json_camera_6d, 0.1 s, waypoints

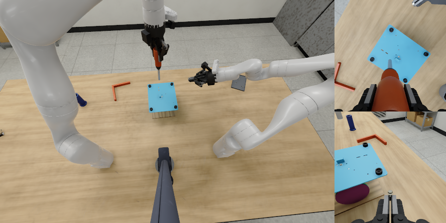R 152 -194 823, -82 0 57, 31 -84 45, 2. L -44 -255 610, 1 46 89, 65 67 -36, 37. Camera 807, 0 -47 -88
{"right": {"position": [0.152, -0.194, 0.823], "rotation": [-0.483, -0.548, -0.683, 0.312, -0.836, 0.451], "gripper": 0.002}, "left": {"position": [-0.044, -0.255, 0.610], "rotation": [0.759, -0.580, 0.297, 0.651, 0.669, -0.358], "gripper": 0.037}}

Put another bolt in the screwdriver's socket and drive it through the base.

{"right": {"position": [0.102, -0.190, 0.809], "rotation": [-0.382, -0.479, -0.791, 0.116, -0.873, 0.473], "gripper": 0.000}, "left": {"position": [-0.043, -0.256, 0.609], "rotation": [0.761, -0.579, 0.292, 0.649, 0.670, -0.361], "gripper": 0.000}}
